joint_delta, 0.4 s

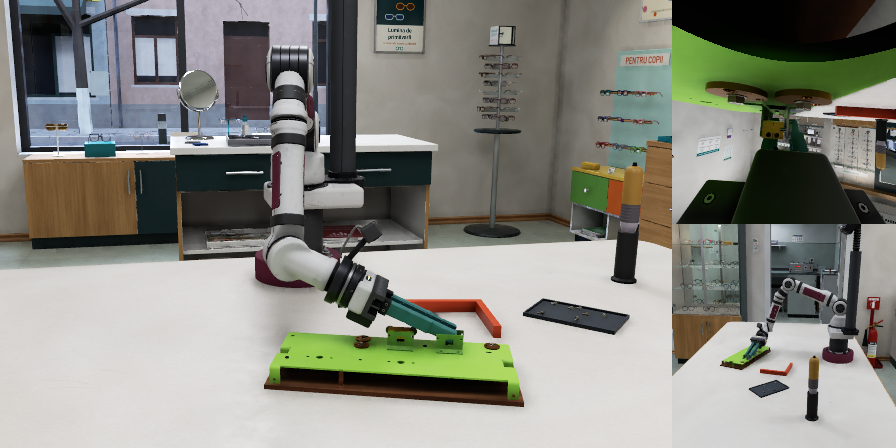R joints 12 63 97 68 76 1, 476 124 49, 33 86 -40, -93 36 0, 14. Camera 1318 -231 385, -95 22 -20, 23 97 1

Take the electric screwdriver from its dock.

R503498501497501500495
